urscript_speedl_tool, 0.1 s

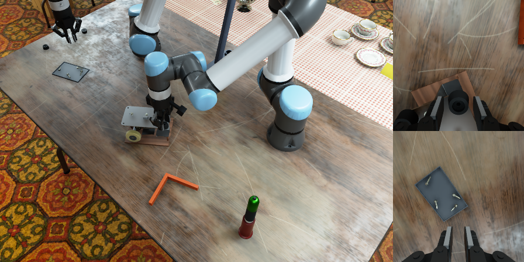R -549 908 1253, 1 100 0, 84 0 54, 16. L -123 974 827, 2 100 -1, -46 0 -89, 40. Camera 1859, 0 78 63, 100 0 0

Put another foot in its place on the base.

speedl(in_tool([0.000, 0.000, 0.000, 0.00, 0.00, 0.00]), a=5) # right
rq_move(206) # right
speedl(in_tool([0.000, 0.000, 0.000, 0.00, 0.00, 0.00]), a=5) # left
rq_move(145) # left
